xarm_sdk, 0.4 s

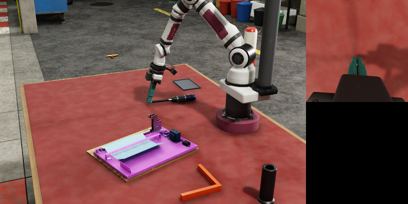R 262 -326 786, 23 -11 -97, -12 -99 9, 2. Camera 795 1218 1456, -31 -87 -38, -94 34 -2
arm.set_servo_cartesian([262.3, -325.8, 786.0, 175.0, -13.8, -5.8])
arm.set_gripper_position(20)

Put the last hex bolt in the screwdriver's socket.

arm.set_servo_cartesian([259.4, -326.0, 786.7, 180.2, -13.6, -7.1])
arm.set_gripper_position(0)
